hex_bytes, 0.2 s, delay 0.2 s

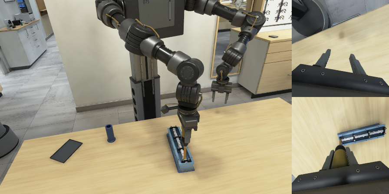R 128 539 581, 0 100 0, -11 0 99, 35. L 408 628 977, 0 100 0, 92 0 -39, 60. Base. Camera 744, -3 51 86, 100 7 0

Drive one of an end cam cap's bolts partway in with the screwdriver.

81880A82E800800800C6F80080080080080080073C800800800
